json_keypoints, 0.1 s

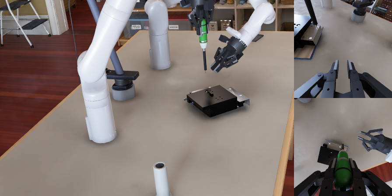R 348 71 281, 3 -1 -100, 45 89 1, 31. L 367 197 67, -60 -52 -60, -71 70 11, 22. Camera 810 -1582 851, -36 82 -44, 93 35 -12
{"right": {"points": [344.3, 71.8, 401.1, 336.3, 48.6, 280.9, 359.3, 93.7, 281.3]}, "left": {"points": [439.2, 258.8, 140.0, 351.7, 211.3, 69.8, 381.6, 181.9, 65.1]}}

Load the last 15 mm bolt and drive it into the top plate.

{"right": {"points": [363.3, 20.3, 405.9, 359.7, 10.1, 286.0, 372.1, 26.2, 285.9]}, "left": {"points": [438.3, 268.4, 179.4, 349.7, 236.2, 97.3, 405.1, 195.8, 83.2]}}
